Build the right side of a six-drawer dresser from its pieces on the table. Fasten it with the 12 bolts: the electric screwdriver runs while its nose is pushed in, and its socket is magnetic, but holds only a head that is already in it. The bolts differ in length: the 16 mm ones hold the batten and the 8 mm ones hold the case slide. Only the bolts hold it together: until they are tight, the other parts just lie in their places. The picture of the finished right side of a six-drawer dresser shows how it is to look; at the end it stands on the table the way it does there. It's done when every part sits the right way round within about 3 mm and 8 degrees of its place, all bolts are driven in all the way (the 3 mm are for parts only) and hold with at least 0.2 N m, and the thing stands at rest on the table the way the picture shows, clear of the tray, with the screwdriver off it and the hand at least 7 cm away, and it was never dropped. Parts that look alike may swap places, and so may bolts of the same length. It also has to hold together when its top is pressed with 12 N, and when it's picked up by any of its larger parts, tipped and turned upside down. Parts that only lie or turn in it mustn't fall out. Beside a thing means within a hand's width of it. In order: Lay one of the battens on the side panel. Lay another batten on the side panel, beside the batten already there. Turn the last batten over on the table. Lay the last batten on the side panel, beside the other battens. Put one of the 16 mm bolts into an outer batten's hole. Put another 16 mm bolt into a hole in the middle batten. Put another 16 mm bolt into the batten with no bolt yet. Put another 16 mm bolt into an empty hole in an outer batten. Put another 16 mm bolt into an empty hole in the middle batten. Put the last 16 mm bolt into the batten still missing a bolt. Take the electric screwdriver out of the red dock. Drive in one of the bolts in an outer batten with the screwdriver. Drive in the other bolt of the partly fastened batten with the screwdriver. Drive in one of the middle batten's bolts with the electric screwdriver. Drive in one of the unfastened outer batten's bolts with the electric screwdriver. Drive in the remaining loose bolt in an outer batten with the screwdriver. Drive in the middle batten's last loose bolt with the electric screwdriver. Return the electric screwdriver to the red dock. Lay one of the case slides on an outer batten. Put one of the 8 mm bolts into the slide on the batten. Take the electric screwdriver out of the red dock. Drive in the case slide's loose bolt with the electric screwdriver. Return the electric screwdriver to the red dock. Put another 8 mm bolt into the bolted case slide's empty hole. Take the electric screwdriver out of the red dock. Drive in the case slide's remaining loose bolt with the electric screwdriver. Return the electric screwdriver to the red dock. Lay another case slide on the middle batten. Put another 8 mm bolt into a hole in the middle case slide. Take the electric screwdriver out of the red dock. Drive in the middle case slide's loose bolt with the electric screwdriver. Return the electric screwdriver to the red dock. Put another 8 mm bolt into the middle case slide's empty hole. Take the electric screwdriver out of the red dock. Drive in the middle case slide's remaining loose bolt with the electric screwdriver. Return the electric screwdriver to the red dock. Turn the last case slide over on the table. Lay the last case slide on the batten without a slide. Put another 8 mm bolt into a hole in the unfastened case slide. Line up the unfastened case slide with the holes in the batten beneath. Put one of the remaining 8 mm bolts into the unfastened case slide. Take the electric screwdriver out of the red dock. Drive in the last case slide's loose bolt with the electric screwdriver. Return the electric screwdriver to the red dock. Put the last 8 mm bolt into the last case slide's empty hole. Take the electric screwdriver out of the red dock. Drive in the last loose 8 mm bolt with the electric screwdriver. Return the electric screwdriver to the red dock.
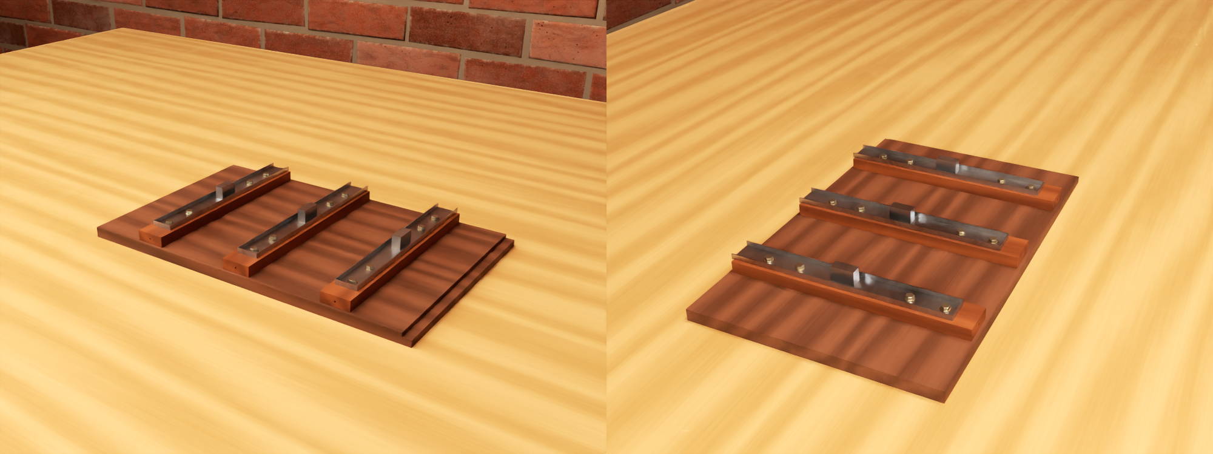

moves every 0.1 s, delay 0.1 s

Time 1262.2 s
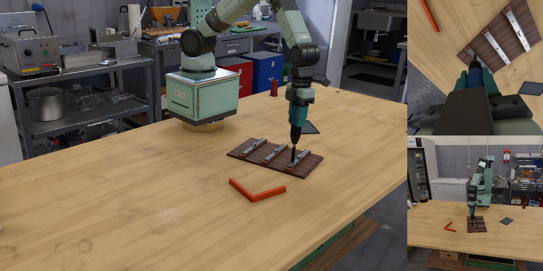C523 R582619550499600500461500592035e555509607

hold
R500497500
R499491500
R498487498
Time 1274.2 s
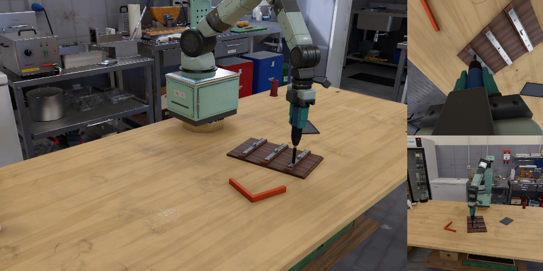C523 R583621550499600498461501592035e557510608

R500503501
hold
hold
R500503500
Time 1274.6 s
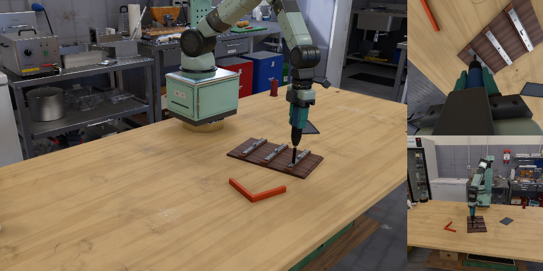C523 R583621551499600498461502592035e557510608

hold
hold
R500503501
hold
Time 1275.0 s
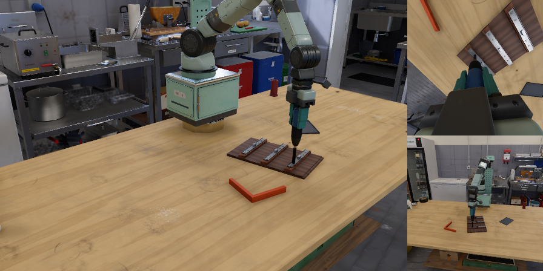C523 R583621550499600498461501592035e557510608

hold
hold
R500503500
hold
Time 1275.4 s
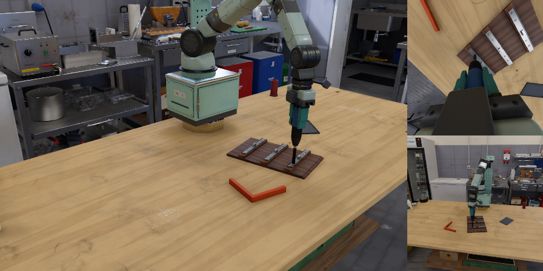C523 R583621550499600498461501592035e557510608

hold
R500503501
hold
hold
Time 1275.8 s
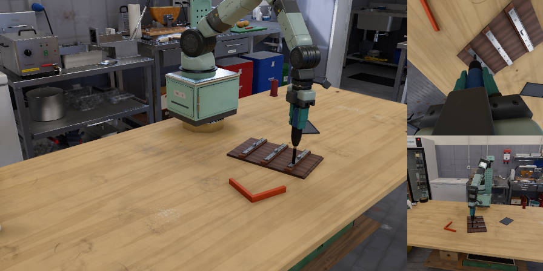C523 R583622550499600498461501592035e557510608

hold
hold
hold
hold
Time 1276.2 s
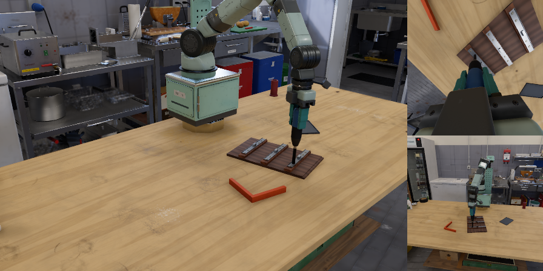C523 R583621551499600498461501592035e557510608

hold
hold
hold
R500501503499500500500
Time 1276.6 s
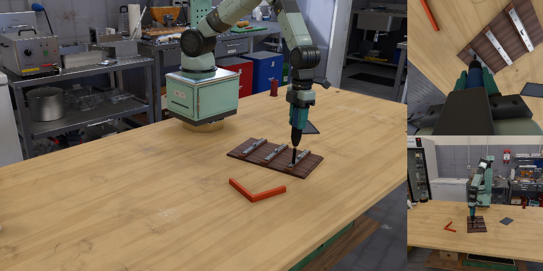C523 R583621551499600498461501592035e557510608

R500500506496500501500
R501501513491500502500
R502502520486500503500
R503503523484500504500
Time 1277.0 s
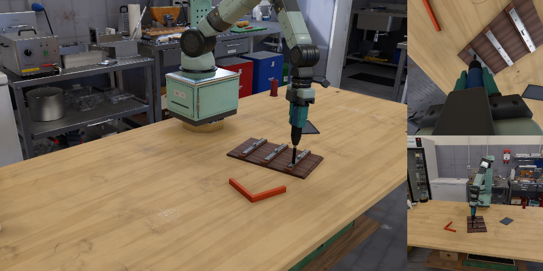C523 R584621554497599487461511591035e560507618

R503505523484500504500
R503505518487500503500
R503504513491500503500
R502499506496500502500
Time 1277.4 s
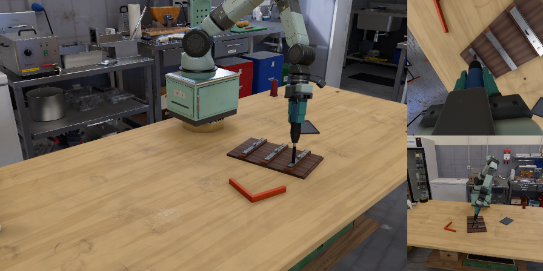C523 R585623563493593463460531586035e569510637

R501495502
R500495499
hold
hold
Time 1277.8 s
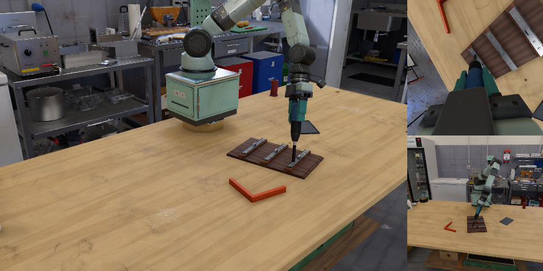C523 R585622564492592462459532586035e569509638

hold
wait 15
Re495495494
Re492493490
Re492493490
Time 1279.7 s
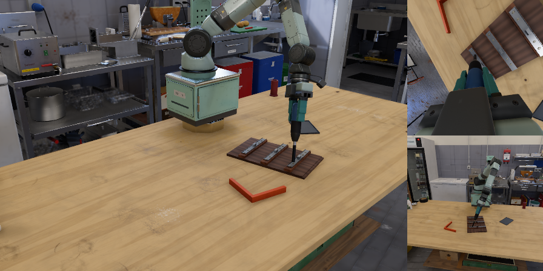C523 R585622564492592462459532586035e567508636

R501492501
R501481501
R502471509500497500500
R504466521501492501500
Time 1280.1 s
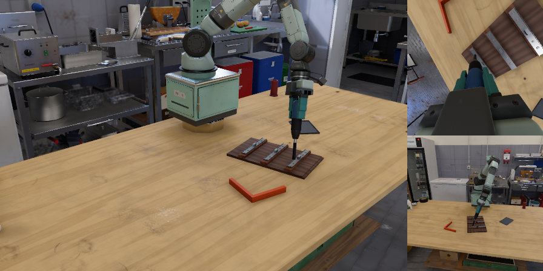C523 R586617564492592462459532585035e563503637

R505466533502488502500
R506471542502485502500
R507478547503482502500
R507483548503480503500e472480516
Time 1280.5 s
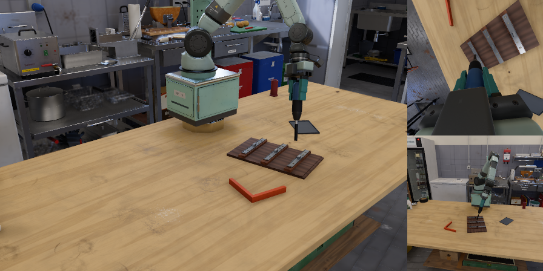C523 R588604580497593463443529577035e551492648

R507486550503479504500
R506488551503479504500
R506491552503478503500e476487509
R506494551503478503500
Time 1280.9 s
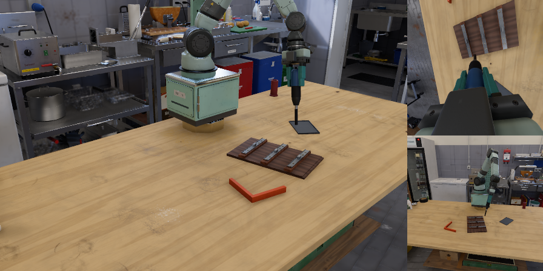C523 R591598601503595468420522556035e539485653

R507496551503477504500
R506498550503476504500
R506498548502476504500
R507498549502476504500e492497499
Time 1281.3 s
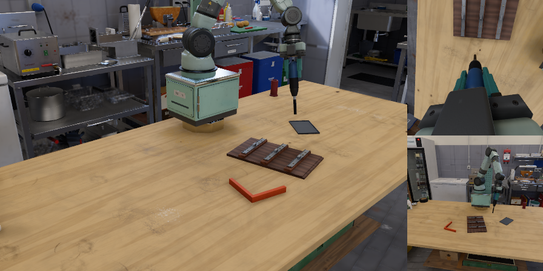C523 R593597624508596474404515525035e533482657

R509498548503476504500
R510499548503476503500
R510500549502476503500e503502503
R509499548502476504500
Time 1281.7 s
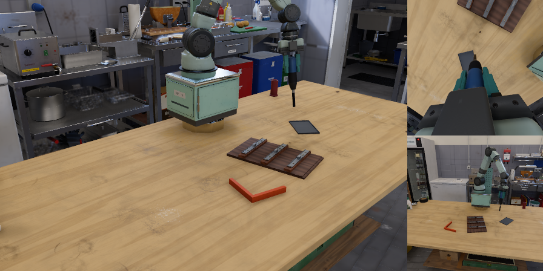C523 R597597645511597481401509490035e533482657

R509498548502475504500
R508498547502476503500
R508498549501477503500
R510499548501479503500
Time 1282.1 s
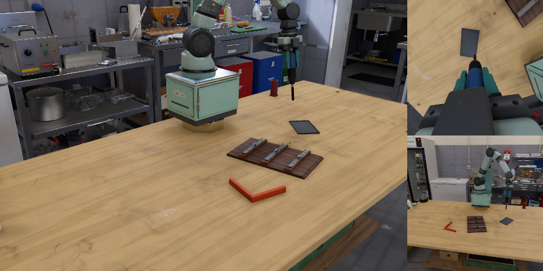C523 R601597665512598487411505455035e536484660

R511499550501478503500
R510499549501479503500
R509500550501480503500
R508500552501480503500
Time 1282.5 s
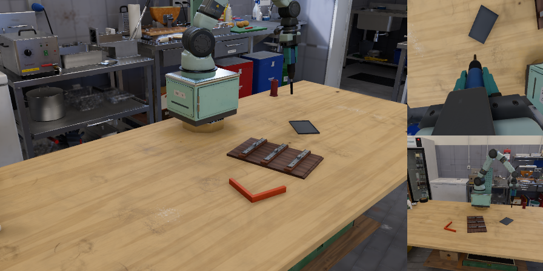C523 R605597687510599492430501429035e542488666

R506500552501481502500
R504500554501482502500
R503500556501483503500
R502500556501483503500
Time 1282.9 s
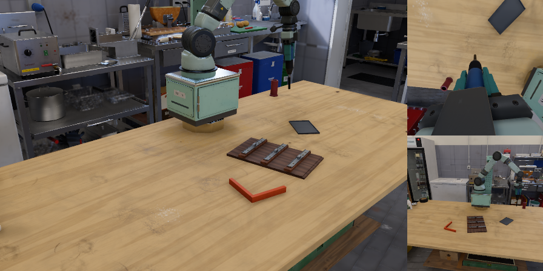C523 R607597710508600495453499412035e549494674

R500500556501483502500
R499500555501483502500
R499500552501484502500
R500500552501485502500
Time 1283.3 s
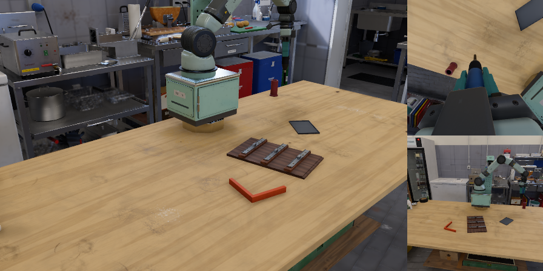C523 R607598735505600498477499403035e555504684

R499499550501486501500
R496499550501486501500
R494501547501487502500
R493504540501489502500
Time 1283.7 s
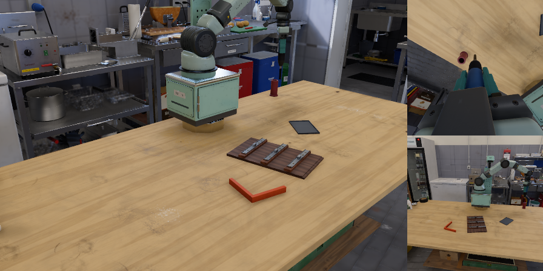C523 R606598757502600499498499400035e558515696

R495507529501493501500
R497509518500496500500
R500507508500498500500
R500503503
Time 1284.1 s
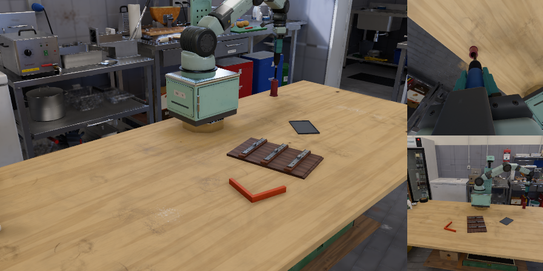C523 R604601767501600499508499400035e559523703

hold
hold
R500498500
hold
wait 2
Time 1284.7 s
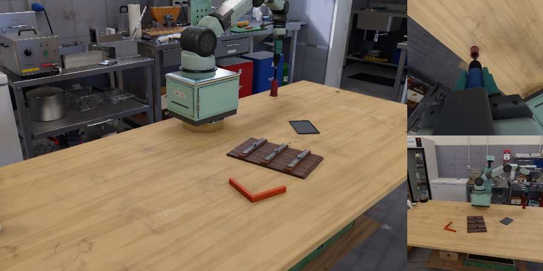C523 R604602768501600500508500400035e559523703

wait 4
R500501500
R500508500
R499516500
R500523501
R500527502
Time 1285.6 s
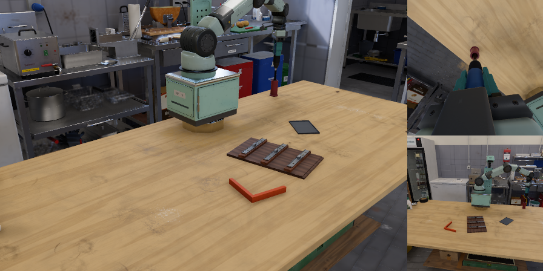C523 R604607768501600500508500400035e560525704

R500527501
R500525499
R500520498e506509499
R500517499
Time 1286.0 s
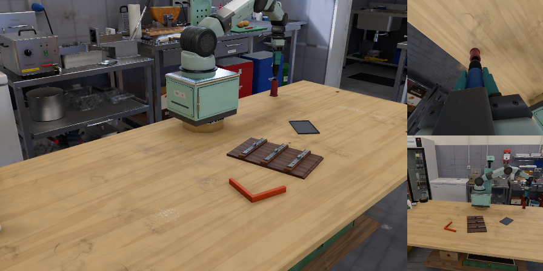C523 R604619768501600500508500400035e562530705

R500512501501500500500
R500507501
hold
hold
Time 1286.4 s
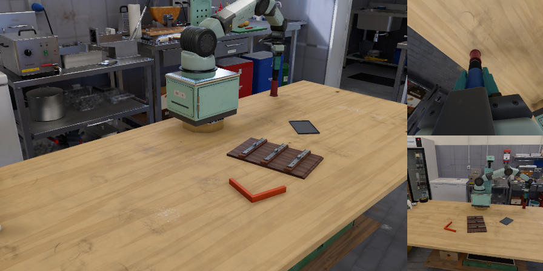C523 R604624768501600501508500400035e563532705

hold
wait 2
R500500500
hold
R500501500
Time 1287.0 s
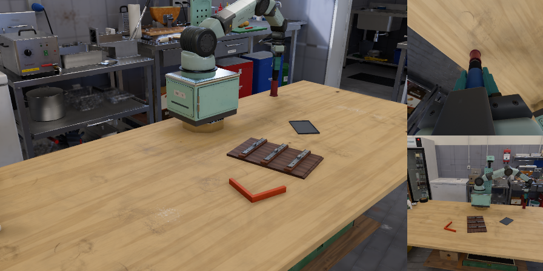C523 R604624768501600500508500400035e563532705

R500501501
R500501501
hold
hold
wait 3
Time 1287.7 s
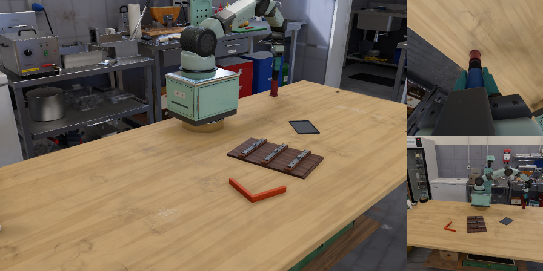C523 R604624768501600500508500400035e563533705

Re497499503
R500502501500500500521
hold
hold
R500501499
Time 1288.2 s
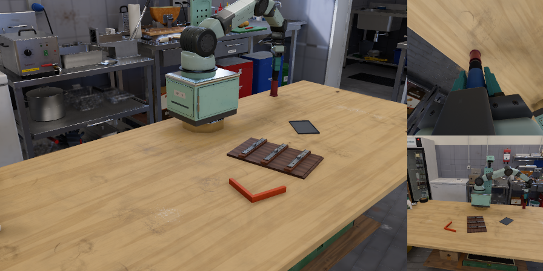C523 R604625768501600500508500400055e562533706

hold
hold
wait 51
R500499500500500500514
R500491501
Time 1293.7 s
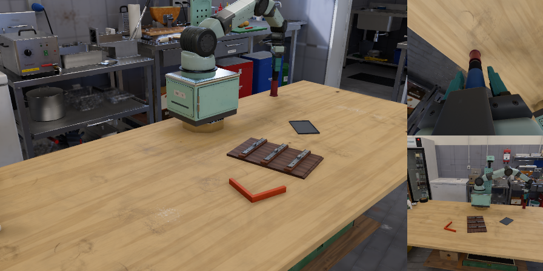C523 R604625768501600500508500400056e562533706

R500482501
R500471500
R499463499
R499457498
